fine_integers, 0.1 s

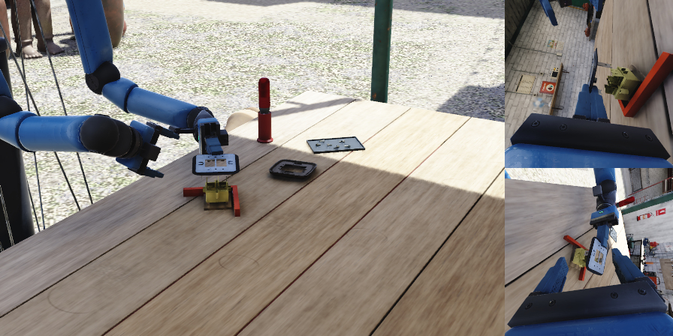R 558 -46 153, -2 87 -50, 17 50 85, 82. L 590 109 105, 72 -70 -4, -3 3 -100, 4. Base. Camera 1519 -1169 740, -50 77 -39, 84 54 -2
55757,-4622,15292,-2059,-26271,-15121,8208,59011,10873,10482,-7591,17895,-17203,357,0,0,0

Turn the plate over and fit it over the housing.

56658,-3587,15534,1116,-27918,-14500,8207,58990,10872,10545,-7580,17865,-17231,0,0,-19,-4
